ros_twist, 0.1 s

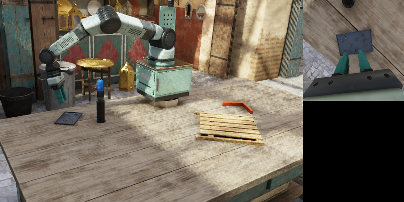R -45 -585 100, 14 20 -97, 80 -60 -1, 30. Camera 1391 -1048 645, -77 54 -35, 56 83 4

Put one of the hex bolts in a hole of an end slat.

twist: {linear: {x: -0.024, y: -0.009, z: -0.010}, angular: {x: 0.02, y: -0.02, z: -0.07}}
gripper: {position: 0.030}
